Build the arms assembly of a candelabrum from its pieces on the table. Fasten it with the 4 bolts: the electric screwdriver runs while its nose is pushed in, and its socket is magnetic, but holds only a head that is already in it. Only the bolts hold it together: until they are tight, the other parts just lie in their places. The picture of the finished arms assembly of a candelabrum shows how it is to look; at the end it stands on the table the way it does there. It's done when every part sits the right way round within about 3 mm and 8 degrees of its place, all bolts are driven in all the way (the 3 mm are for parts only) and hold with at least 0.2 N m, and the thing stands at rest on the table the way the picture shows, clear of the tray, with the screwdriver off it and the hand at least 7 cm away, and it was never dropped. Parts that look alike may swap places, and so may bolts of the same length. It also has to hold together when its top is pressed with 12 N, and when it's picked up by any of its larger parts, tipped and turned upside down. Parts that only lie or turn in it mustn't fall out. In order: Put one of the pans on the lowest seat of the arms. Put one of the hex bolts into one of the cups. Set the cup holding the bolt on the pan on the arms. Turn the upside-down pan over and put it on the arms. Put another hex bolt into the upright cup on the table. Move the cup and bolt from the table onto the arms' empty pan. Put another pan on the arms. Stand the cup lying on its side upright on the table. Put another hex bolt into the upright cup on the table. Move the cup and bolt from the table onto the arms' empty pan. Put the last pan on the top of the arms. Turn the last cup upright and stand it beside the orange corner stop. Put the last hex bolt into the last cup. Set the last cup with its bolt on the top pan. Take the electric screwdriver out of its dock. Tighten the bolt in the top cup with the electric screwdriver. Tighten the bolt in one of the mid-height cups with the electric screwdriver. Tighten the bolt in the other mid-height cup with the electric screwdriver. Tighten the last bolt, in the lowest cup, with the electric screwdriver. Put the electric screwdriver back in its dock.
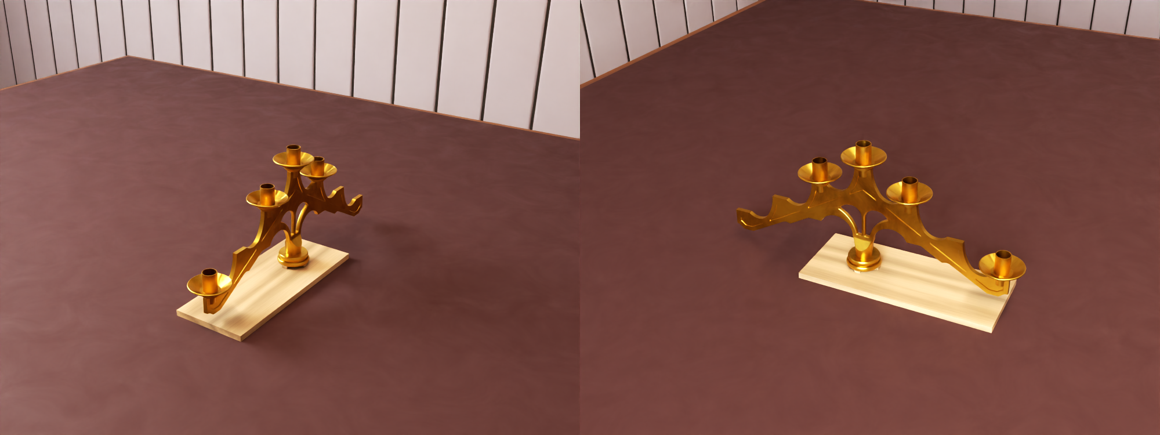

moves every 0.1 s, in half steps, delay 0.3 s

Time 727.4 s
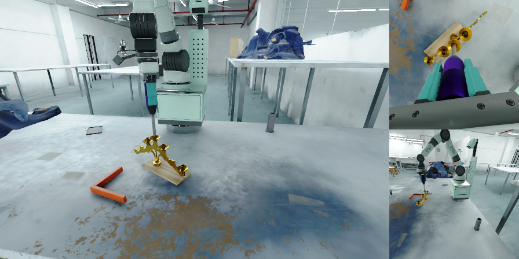C521 R465535407501600501462500592036e461424469

hold
R500508500
hold
hold
hold
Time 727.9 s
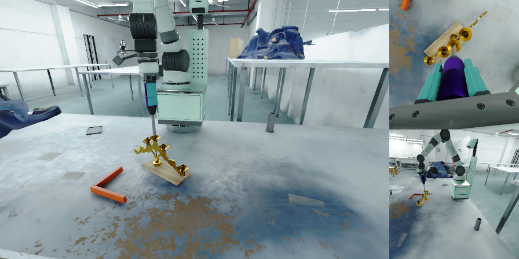C521 R465536407501600500462500592036e461424469

hold
R499508502
hold
hold
R500508500
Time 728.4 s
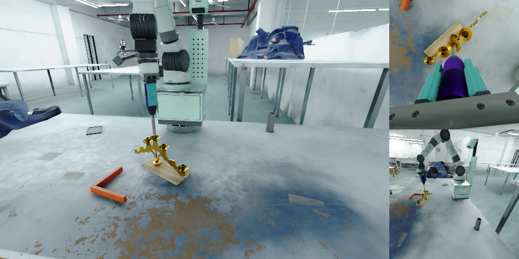C521 R465536407501600500462500592036e461425469

hold
hold
hold
hold
R499508502
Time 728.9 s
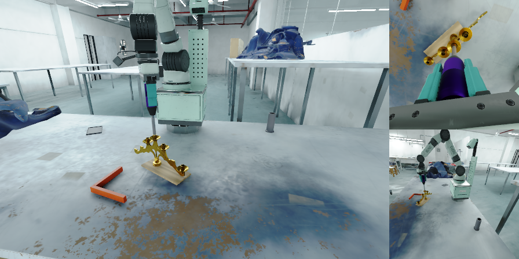C521 R465536407501600501462500592036e461425469

hold
R500508500
R500508500
hold
hold
